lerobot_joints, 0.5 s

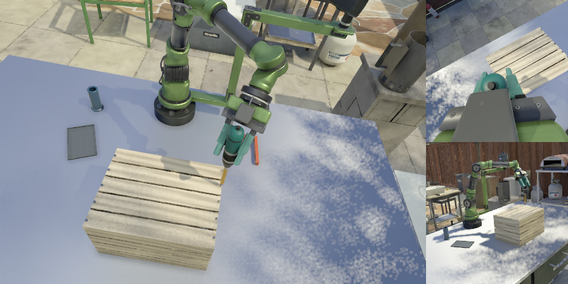R joints -18 13 29 84 -74 83 53, 448 214 354, 66 -24 -71, -34 -94 0, 39. Camera 820 168 840, -64 1 -77, -13 98 12
{"j1.pos": -17.7, "j2.pos": 13.5, "j3.pos": 29.1, "j4.pos": 84.0, "j5.pos": -74.0, "j6.pos": 82.6, "j7.pos": 53.5, "grip.pos": 41}

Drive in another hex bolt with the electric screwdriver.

{"j1.pos": -17.6, "j2.pos": 13.4, "j3.pos": 29.1, "j4.pos": 86.0, "j5.pos": -73.9, "j6.pos": 81.0, "j7.pos": 55.7, "grip.pos": 31}
